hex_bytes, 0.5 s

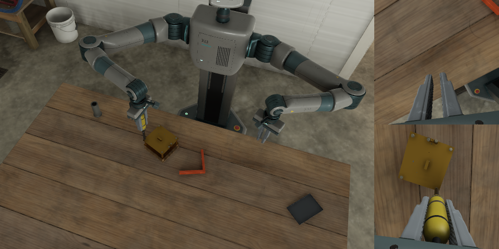R -185 1254 854, 0 100 -1, -49 -1 -87, 31. L 379 1250 783, 0 100 0, -77 0 64, 14. Base. Camera 1468, 2 82 57, 100 -2 0

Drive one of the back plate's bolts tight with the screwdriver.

8107FA807800800800FFF800800800800800800E39800800800
